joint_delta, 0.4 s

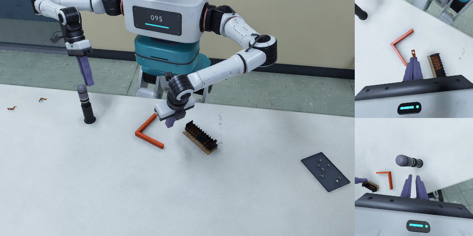R joints 78 75 -65 137 -89 77 -89, 378 -206 147, 30 31 -90, -41 -81 -41, 14. L joints 103 41 -106 89 -59 82 -87, 445 160 102, -26 -25 -93, -76 65 3, 0. Torso joints 267. Base. Camera 1229 467 961, -67 -24 -70, -33 94 0

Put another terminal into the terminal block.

R471599499418549554212500 L496564518597383502204501 T505 B500500500
